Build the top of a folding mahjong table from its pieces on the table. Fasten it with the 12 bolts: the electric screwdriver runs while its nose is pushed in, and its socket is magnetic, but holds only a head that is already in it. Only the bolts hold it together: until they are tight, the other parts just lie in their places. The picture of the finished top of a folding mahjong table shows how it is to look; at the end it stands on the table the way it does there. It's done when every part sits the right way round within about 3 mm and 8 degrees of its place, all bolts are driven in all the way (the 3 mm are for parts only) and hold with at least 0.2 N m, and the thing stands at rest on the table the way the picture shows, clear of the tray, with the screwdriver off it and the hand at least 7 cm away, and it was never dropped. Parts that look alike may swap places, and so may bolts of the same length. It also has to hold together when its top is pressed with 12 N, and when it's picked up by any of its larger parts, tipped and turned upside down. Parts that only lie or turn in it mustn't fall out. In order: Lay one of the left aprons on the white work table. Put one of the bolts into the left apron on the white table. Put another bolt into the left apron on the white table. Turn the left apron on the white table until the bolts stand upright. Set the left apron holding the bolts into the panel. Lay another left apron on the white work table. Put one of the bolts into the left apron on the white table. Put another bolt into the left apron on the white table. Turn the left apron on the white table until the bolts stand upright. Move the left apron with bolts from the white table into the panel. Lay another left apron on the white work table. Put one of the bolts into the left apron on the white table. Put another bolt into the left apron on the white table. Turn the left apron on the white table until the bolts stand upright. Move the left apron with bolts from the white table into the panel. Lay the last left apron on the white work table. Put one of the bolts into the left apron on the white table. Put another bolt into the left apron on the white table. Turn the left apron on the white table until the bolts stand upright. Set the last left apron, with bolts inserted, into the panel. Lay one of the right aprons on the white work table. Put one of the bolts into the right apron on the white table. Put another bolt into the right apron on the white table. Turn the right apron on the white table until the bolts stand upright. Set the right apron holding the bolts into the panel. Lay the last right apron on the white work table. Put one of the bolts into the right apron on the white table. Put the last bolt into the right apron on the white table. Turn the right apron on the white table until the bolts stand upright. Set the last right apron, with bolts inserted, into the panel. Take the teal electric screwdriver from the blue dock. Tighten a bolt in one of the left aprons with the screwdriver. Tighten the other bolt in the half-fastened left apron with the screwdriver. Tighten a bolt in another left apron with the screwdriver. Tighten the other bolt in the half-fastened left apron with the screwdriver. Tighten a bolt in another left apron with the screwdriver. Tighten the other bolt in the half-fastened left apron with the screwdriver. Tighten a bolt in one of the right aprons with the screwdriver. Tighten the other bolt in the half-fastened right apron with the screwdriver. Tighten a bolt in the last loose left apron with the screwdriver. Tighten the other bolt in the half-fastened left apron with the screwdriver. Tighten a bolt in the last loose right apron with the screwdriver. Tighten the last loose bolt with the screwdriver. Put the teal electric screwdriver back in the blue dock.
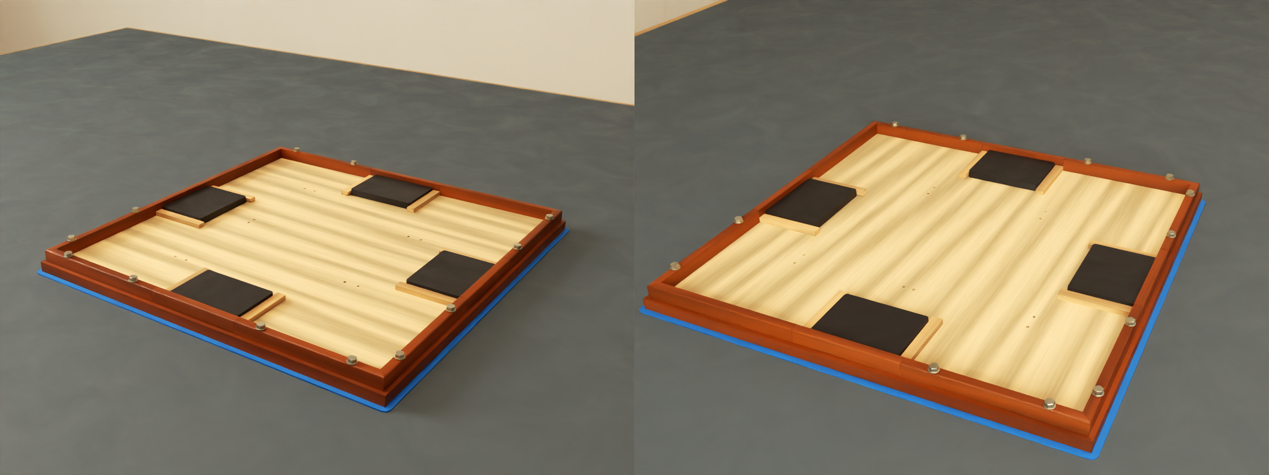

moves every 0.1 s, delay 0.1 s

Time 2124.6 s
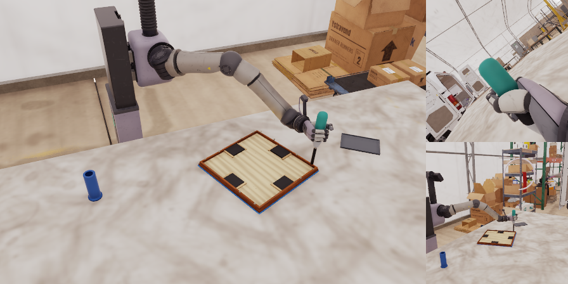C537 R605679506593489464464491407000t531549589i516528565m504526563r493523559e517644562

hold
Rm501514484
hold
hold
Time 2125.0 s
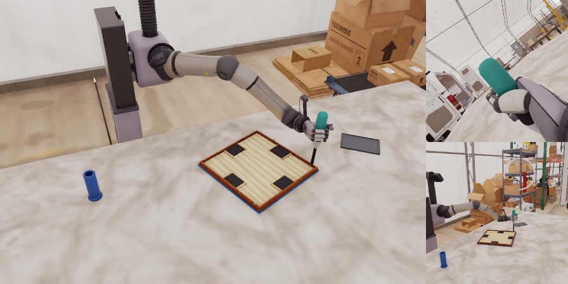C537 R605679506593489464463492407000t531549589i516528565m505526563r493523559e515645558

R499506500
Ri501508477
Rt497512493
hold
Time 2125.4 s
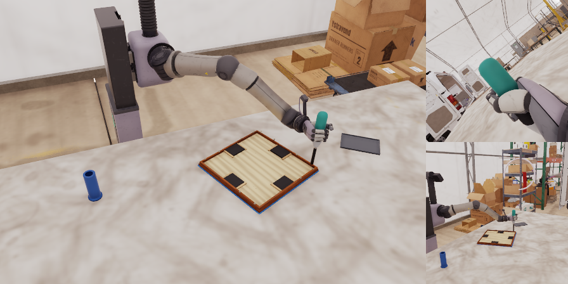C537 R605679506593489464463491407000t531549589i516528565m505526563r493523560e515646558

hold
Rm499513484
Rr500512482
R499505500
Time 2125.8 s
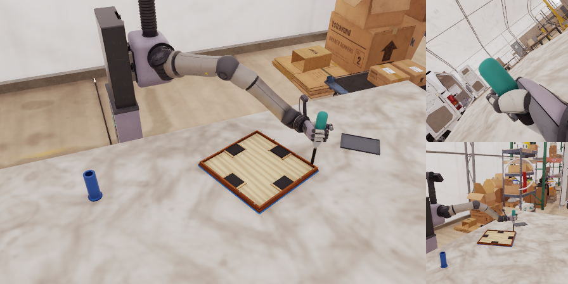C537 R605679506593489464463492407000t530549589i516528565m505526563r493523560e515646558

R499502500
R498499500
R498498501t498511493
R498497501r499512482
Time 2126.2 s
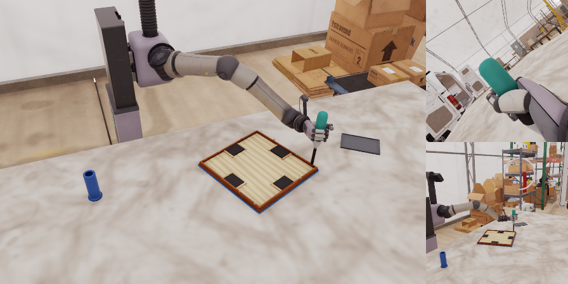C537 R605678506593489464463492407000t530549588i516528564m504526563r493523559e514645557

R498495501
R498493501
Ri500508477
hold
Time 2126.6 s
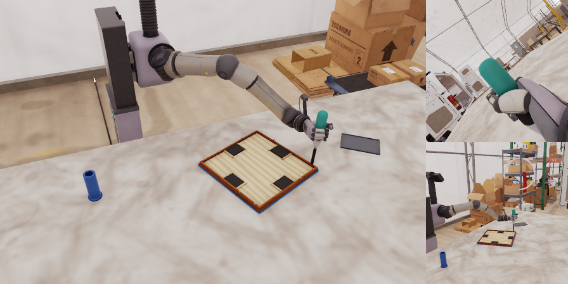C537 R605677506593489464463492407000t530550588i516528564m504526563r493523559e514644557

Rm501514484
R499497501
hold
hold
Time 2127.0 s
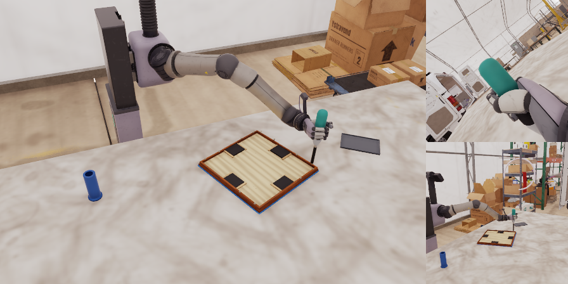C537 R605677506593488464463492407000t530550588i516528565m505526563r493523559e514643557

Rr498512483
hold
Rt499511494
hold
hold
Rr499512483
Rm500514484
hold
hold
hold
Rt498511494
Rr500512483
hold
hold
Rm499514484
hold
hold
hold
Rr499512483
Rm500514484
hold
hold
Rm501514484
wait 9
Ri501508477
Rt497512493r498512483
hold
hold
Rr499512483
Rm500514484
hold
hold
Rt498511493
hold
hold
hold
hold
hold
Rt499511494r500512483
hold
Rm499514484
Ri500508477
hold
hold
Rr499512483
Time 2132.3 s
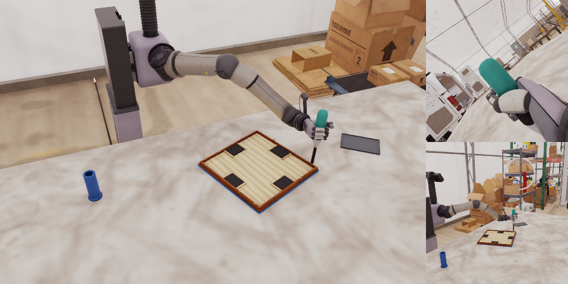C537 R605677506593488464463492407000t531549589i516528565m505526563r493523559e514643557

hold
Rm501514484
hold
Rt498511494
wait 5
R495497505
R491497511500499500500
R482496521500498500500
R474495529500497500500
R469495536500496501500
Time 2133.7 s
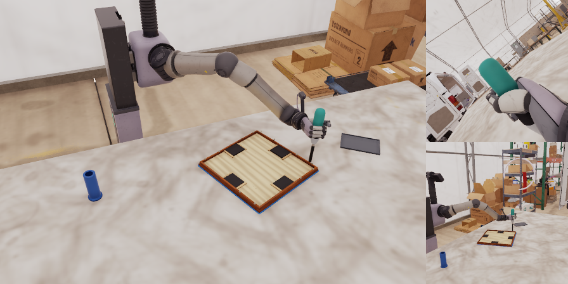C537 R602677509593488465464492407000t531549589i516528565m505526563r493523559e513640556

R466495539500496501500
R466495541500496500500r498512483e486477495
R465495541500497500500
R465495542500496500500
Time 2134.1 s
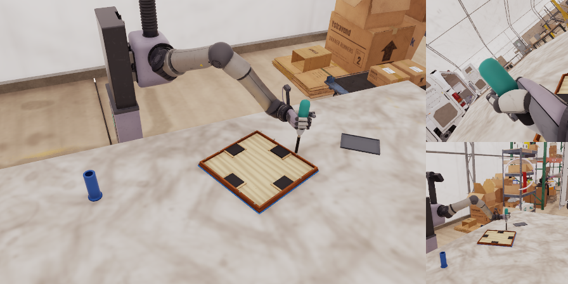C537 R590675524595489470469492405000t531549589i516528564m505526563r493523559e506629554

R465495542500496500500
R465494542500496500500m499514484
R465495541500496500500r499512483
R466495541499496500500
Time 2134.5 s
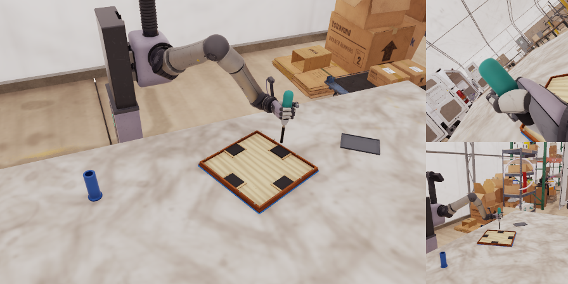C537 R579674536596489473472492404000t531549589i516528564m505526563r492523559e504624555

R467496540499496500500
R471496536500497500500e501490512
R475496530500498500500m501514484e504489517
R482497522500498500500t497512493r500512483e505489519
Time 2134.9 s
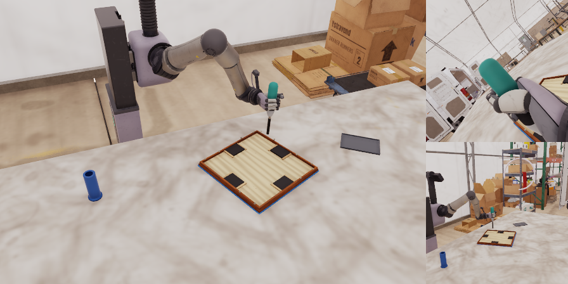C537 R568673549597489478477491403000t531549589i516528564m504526563r492523559e502620557

R487498515
R493498508e502495510
hold
hold
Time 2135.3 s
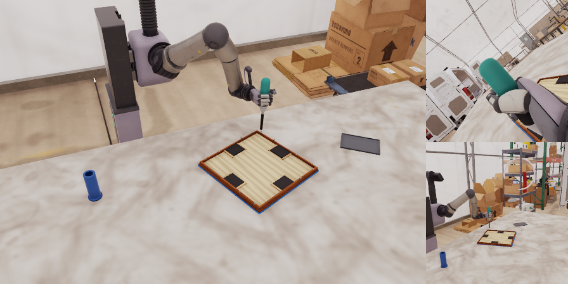C537 R563673555597488479478491403000t530549589i516528564m505526563r493523559e504617562

Rt498511493i501508477
hold
hold
hold
hold
Rr499512483
hold
Rt499511494
hold
hold
hold
hold
Rm499514484
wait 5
Rt498511494m500514484
Ri500508477r498512483
hold
R499499501m501514484
R499500502e501499505
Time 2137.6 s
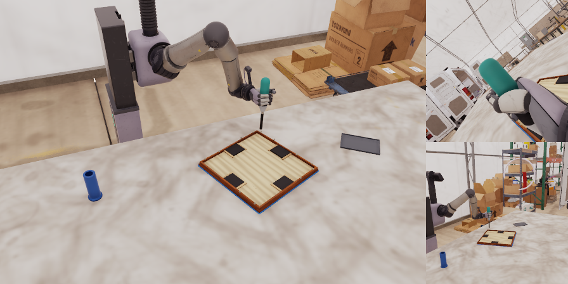C537 R563673555597488479478491403000t531549589i516528564m504526563r492523559e504617563

R499501502e503499509
R499503502r499512483e505499512
R500504502
R499505501e506501511
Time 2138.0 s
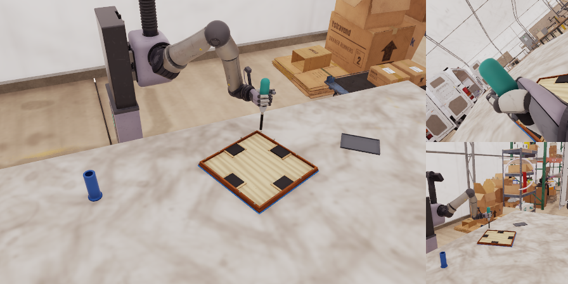C537 R562674555597488480478491403000t531549589i516528564m505526563r492523559e505617566

R499503501e505499512
R499501501e504498513
R499500501r500512483
hold
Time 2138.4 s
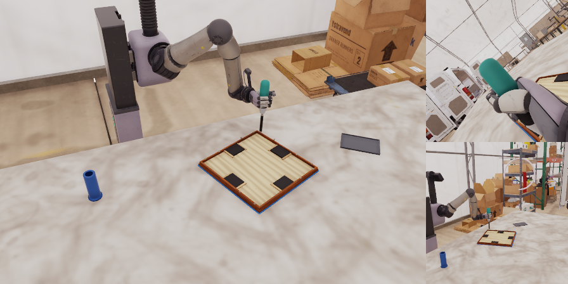C537 R563675556597488480478491403000t531549589i516528564m505526563r493523559e507617569

hold
Rt497512493
hold
hold
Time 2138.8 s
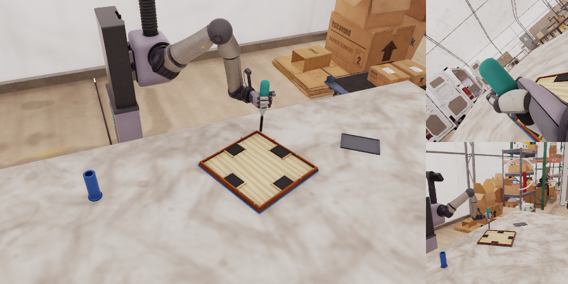C537 R562675555597488479478491403000t530549589i516528564m505526563r493523559e507616570

Rm500514484
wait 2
Rt498511493
R500499501r499512483
Rm499514484
R501499500
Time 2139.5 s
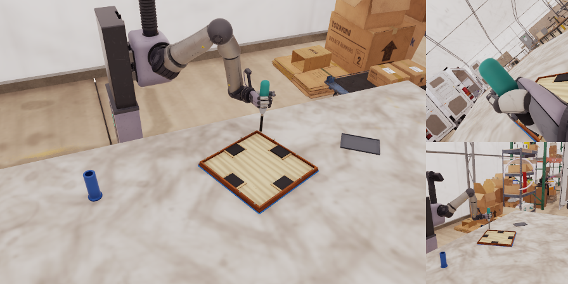C537 R563675555597488479478491403000t530550588i516528564m505526563r493523559e507616570

hold
R501499499
hold
Rt499511494
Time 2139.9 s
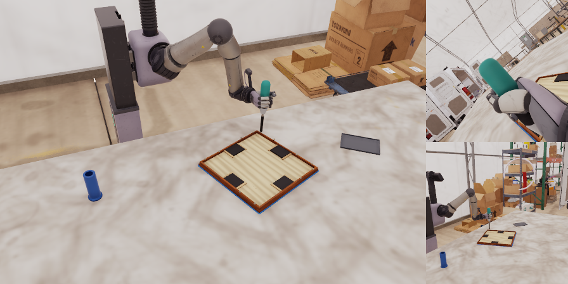C537 R563675555597488479478491403000t530550588i516528564m504526563r493523559e507616570

R499499501m500514484
R499500502
R499501502i501508477m501514484
R499503502
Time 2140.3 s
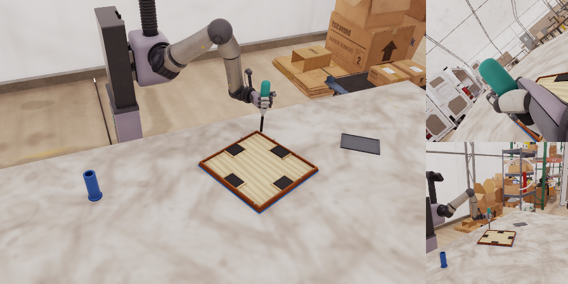C537 R563676555597488479478491403000t531550588i516528564m504526563r493523559e507617570

hold
hold
hold
R499501501r498512483
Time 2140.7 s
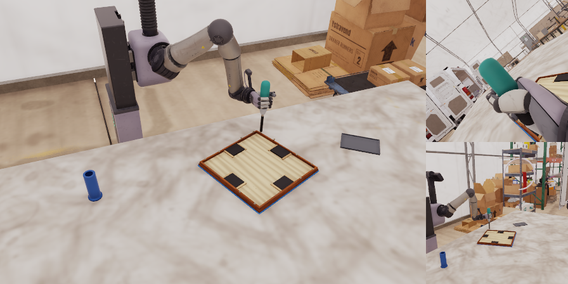C537 R563676555597489479478491403000t531550588i516528564m505526563r493523559e508617570

R499500501
R498498501e500499504
R498498501
R498498502e501497509
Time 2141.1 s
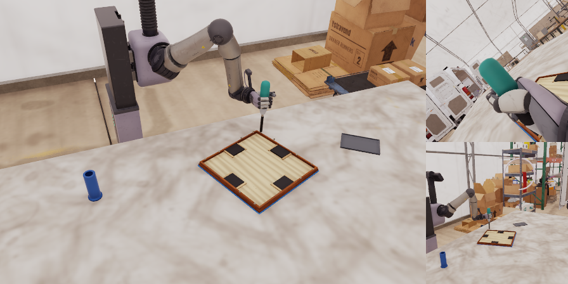C537 R563676555597489479478491403000t531550588i516528564m505526563r492523559e508617571

hold
hold
Rr499513484
Rm499514484
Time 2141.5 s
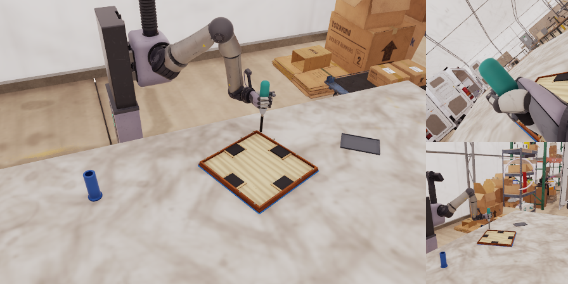C537 R563676556597488479478491403000t530549588i516528564m504526563r493523560e508616572

Rt497511494
Ri500508477r499512483
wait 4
R499500501m501514484
R499501501r500512483
R499502500
R499503500
R499503500
R499503500t499511493
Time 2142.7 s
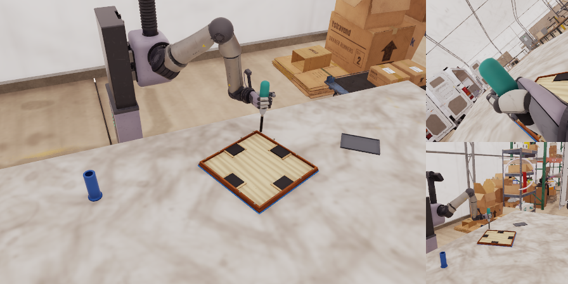C537 R563676556597488479478491403000t530549589i516528564m505526563r493523560e508617572

Rr499512483
R500503500
Rt498511494
hold
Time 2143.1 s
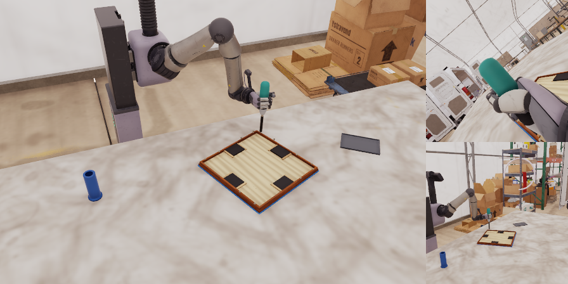C537 R563677556597489479478491403000t531550588i516528564m505526563r493523560e509617572

R499503501
Rm499513484
R499503500
R499503500
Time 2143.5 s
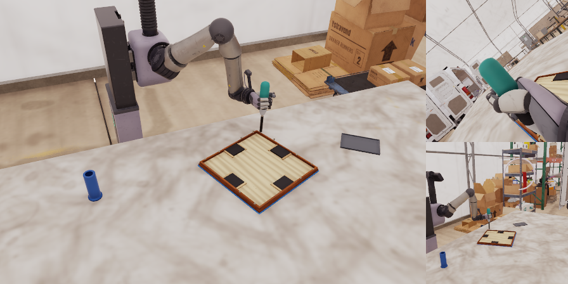C537 R563677556597489479478491403000t531550588i516528564m504526563r493523560e509617572

Rr498512483
R499503500
R499503500
hold
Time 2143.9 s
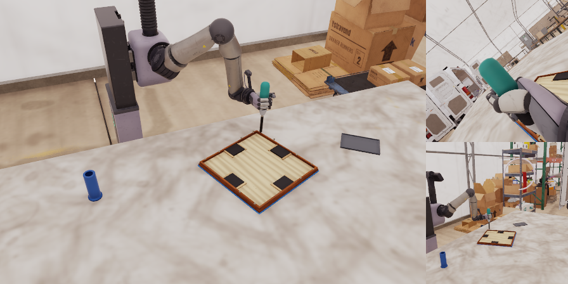C537 R563677556597489479478491403000t531550588i516528564m504526563r493523560e509617572

R499503500
hold
R499504500
Rm500514484
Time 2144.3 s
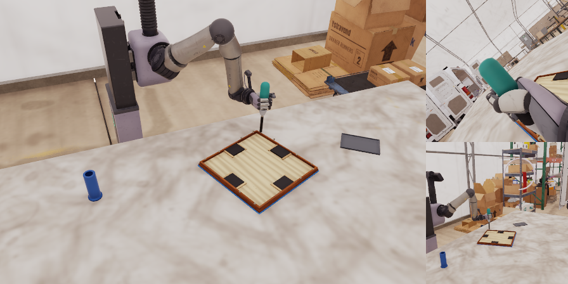C537 R563678556597489479478491403000t531550588i516528564m504526563r493523560e509618572

R499503500
Rr499512482
R499503500i501508477
hold
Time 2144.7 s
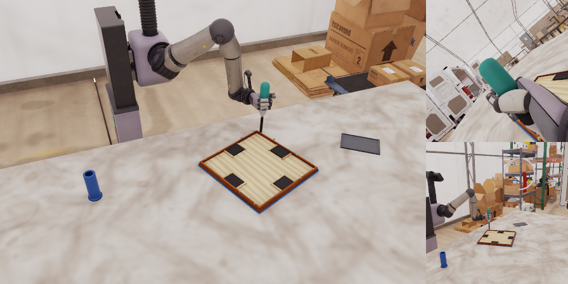C537 R563678556597489479478491403000t531550588i516528564m504526563r493523559e509618572

Rm501514484
R499504500
hold
hold
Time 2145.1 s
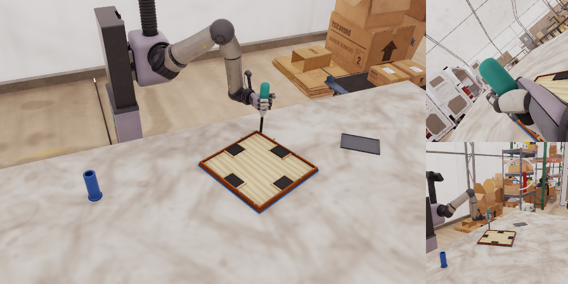C537 R563678556597489479478491403000t531550588i516528564m505526563r493523559e509618572

R499503500
hold
Rm499513484r499512483
R499503501
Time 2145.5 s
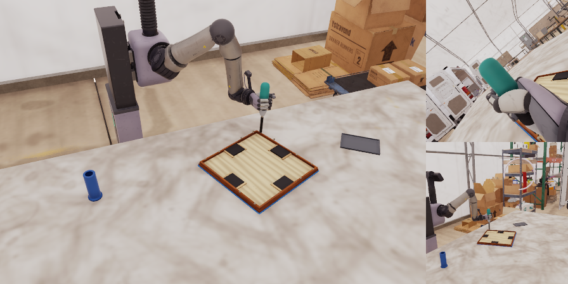C537 R563678556597489479478491403000t531550588i516528564m505526563r493523559e509618572

hold
R499504500
Ri500508477
R499503500
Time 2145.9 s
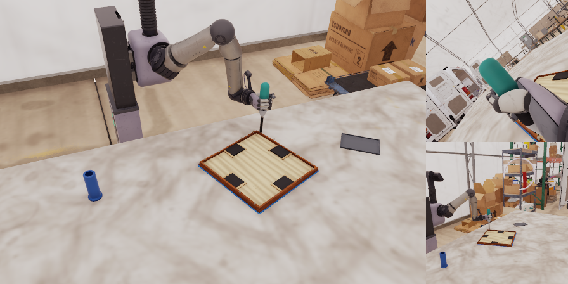C537 R563678556597489479478491403000t531550588i516528564m504526563r493523559e509618572

hold
R499503500t497511494
hold
R499504500
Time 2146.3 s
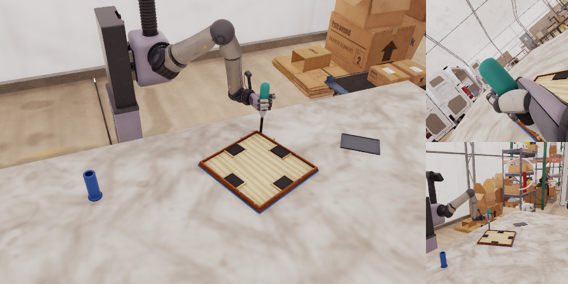C537 R563678556597489479478491403000t530549588i516528564m504526563r493523559e509618572

hold
hold
R499503500
hold
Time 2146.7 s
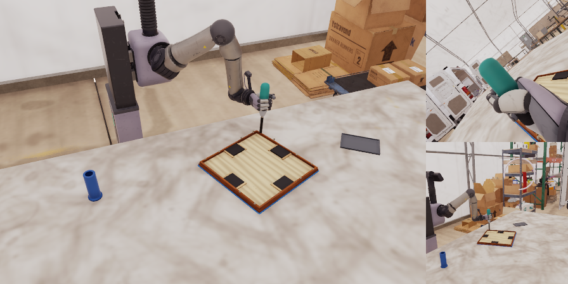C537 R563679556597489479478491403000t530549588i516528564m504526563r493523559e510618572

R499503500
hold
hold
Rm501514484
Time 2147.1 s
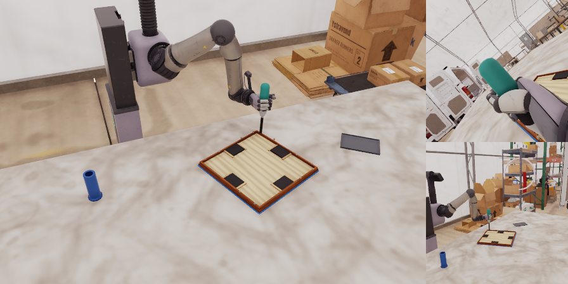C537 R563679556597489479478491403000t530549588i516528564m504526563r493523559e510619572

hold
Rt498511493
hold
R499503500
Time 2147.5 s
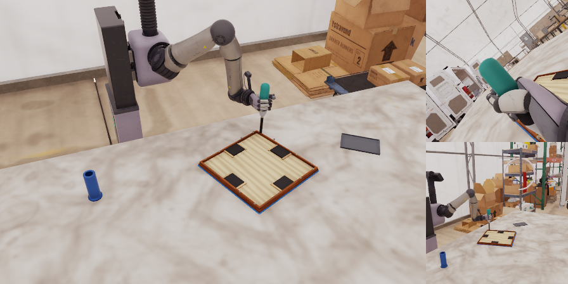C537 R563679556597489480479491403000t530550588i516528564m505526563r493523559e510619572

hold
R499504500m500514484
hold
hold
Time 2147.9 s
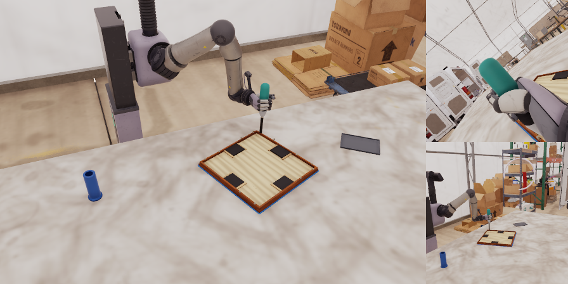C537 R563679556597489480479491403000t530550588i516528564m505526563r493523559e510619572

Rm499513484
Rt499511494
hold
hold
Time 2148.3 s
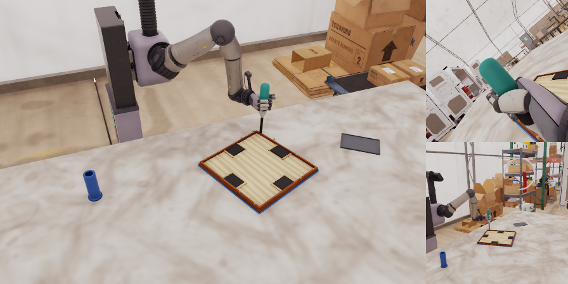C537 R563679556597489479478491403000t531550588i516528564m504526563r493523559e510619572

hold
hold
R499503500e498512476
R499501500
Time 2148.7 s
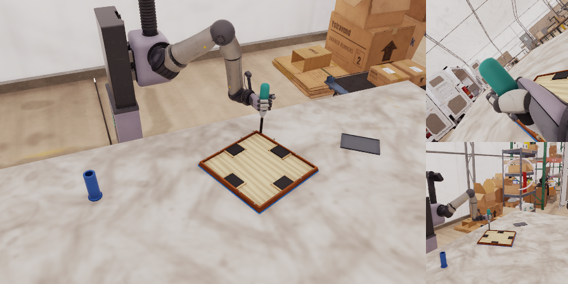C537 R563679556597489480479491403000t531550588i516528564m504526563r493523559e509619571

R498497499e496503488
R498496500t498511494e499496506
R498495501e500494512
R498494501e500494512
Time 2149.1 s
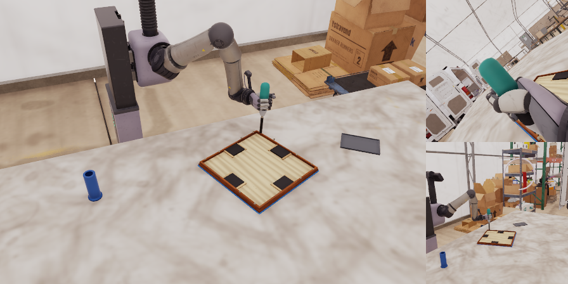C537 R563678556597489479478491403000t531549588i516528564m504526563r493523559e508619568

R498492500e498492511
R498491501
Rt497511494
Rr500512482
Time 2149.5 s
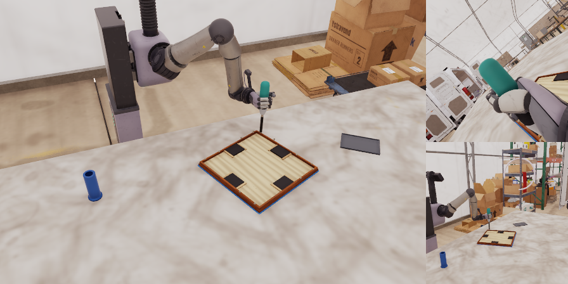C537 R562676556597488479478491403000t531549589i516528564m504526563r493523559e508616571

Rm501514484
hold
hold
hold
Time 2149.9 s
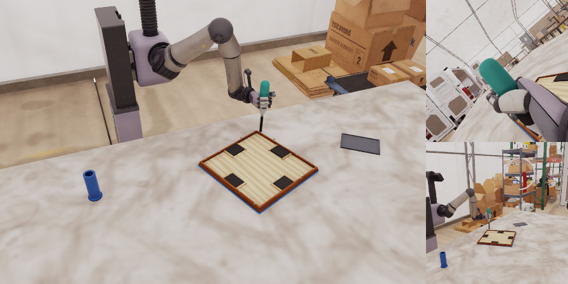C537 R562676555597488479478491403000t530549589i516528564m505526563r493523559e508616571

hold
Rr499512483
hold
hold
hold
Rt498511493m500514484
hold
hold
hold
Rt499511494
hold
hold
hold
Rm499514484r498512483
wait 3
R500498500
R503498495500502501500r499512483
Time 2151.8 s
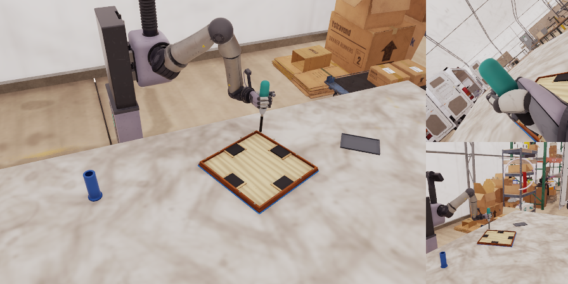C537 R562676556597488479478491403000t531549588i516528564m504526563r492523559e508616571

R509496489500505501500m501514484
R516494478500510501500t498511494i501508477
R522493472500513500500
R522492470500513500500r500512483
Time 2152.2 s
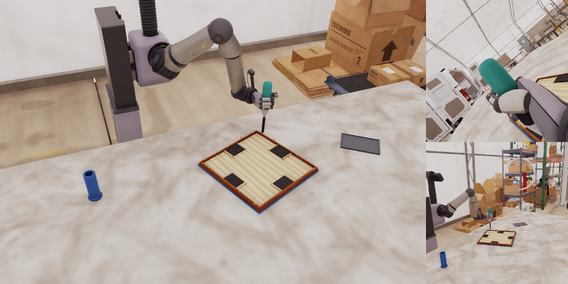C537 R566675550595488472471491405000t531549588i516528564m505526563r493523559e508617570

R519493474500511500500
R513494482500508501500
R508496489500505501500
hold
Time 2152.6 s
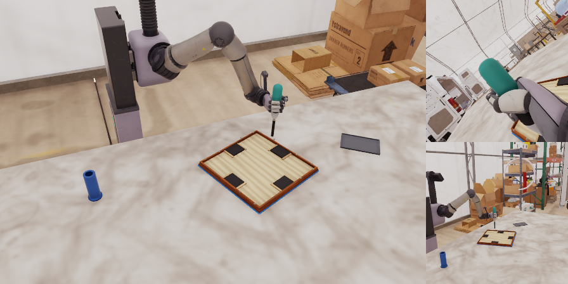C537 R573673542591488461460491409000t531549589i516528564m505526563r493523559e509619569

hold
hold
hold
Rt497512493r499512483
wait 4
Rm499514484
hold
Ri500508477
hold
hold
Rt498511493
Rm501514484
hold
hold
Rr498512483
Rt499511494
hold
R499499501
R500500501
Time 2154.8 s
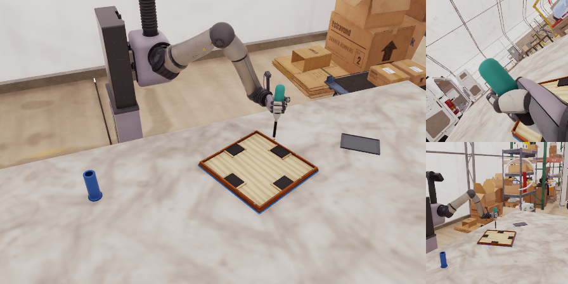C537 R574673541591488460459491409000t531550588i516528564m505526563r492523559e509619569

R500503501r499513484
R500504500
R500504500
R499502501
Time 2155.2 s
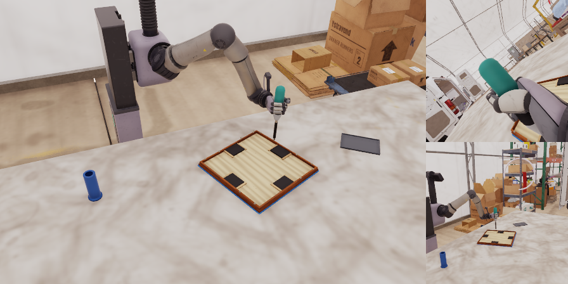C537 R574675540591488460458491409000t531550588i516528564m505526563r493523560e510621569

Rr499512483
hold
R499499501
hold
